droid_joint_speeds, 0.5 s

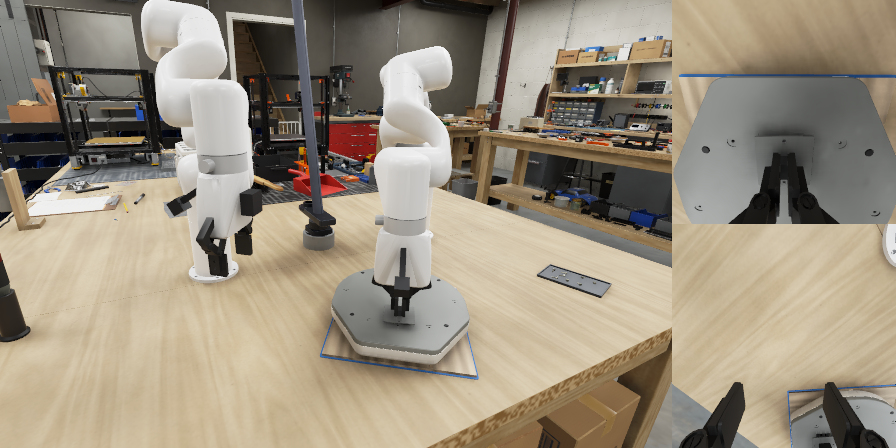R joints -9 -25 8 147 4 58 127, 390 -330 190, 0 0 -100, -76 65 1, 76. L joints 62 30 -23 104 14 48 -4, 491 -40 80, 3 1 -100, -59 -81 -3, 7. Camera 979 -419 456, -84 41 -34, 43 90 2

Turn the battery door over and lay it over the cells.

[0.00, 0.00, 0.00, 0.00, 0.00, 0.00, 0.00, 0.15, 0.02, 0.01, -0.01, 0.02, -0.02, -0.04, 0.02, 1.00]
